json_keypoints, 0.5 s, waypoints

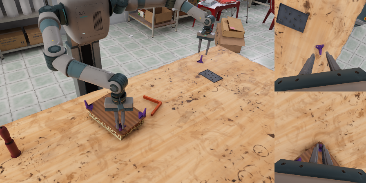R 782 -178 878, 0 -1 -100, -54 -84 1, 14. L 425 795 841, 0 0 -100, -86 -50 0, 49. Base. Camera 1458 -525 1684, -66 44 -62, 55 83 0
{"right": {"points": [782.8, -176.7, 998.1, 791.6, -163.4, 877.9, 773.2, -192.3, 878.3]}, "left": {"points": [424.5, 795.2, 961.0, 395.0, 777.7, 840.9, 454.7, 812.6, 841.0]}, "base": [0.0, 0.0, 0.000]}

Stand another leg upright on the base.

{"right": {"points": [781.1, -176.8, 981.8, 788.3, -170.3, 861.8, 777.3, -187.5, 861.9]}, "left": {"points": [424.7, 795.4, 961.2, 395.1, 777.9, 841.2, 454.9, 812.8, 841.3]}}
